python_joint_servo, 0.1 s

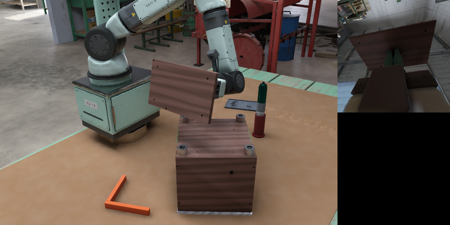R joints -29 53 -14 111 -71 99 -20, 419 -114 328, -1 -97 24, 100 -1 0, 7. Camera 890 -694 634, -61 66 -45, 75 66 -4
arm.servo_j([-0.506, 0.932, -0.251, 1.938, -1.245, 1.721, -0.341])
arm.gripper.move(0.007)

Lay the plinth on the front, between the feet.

arm.servo_j([-0.485, 0.893, -0.223, 1.892, -1.199, 1.699, -0.407])
arm.gripper.move(0.000)
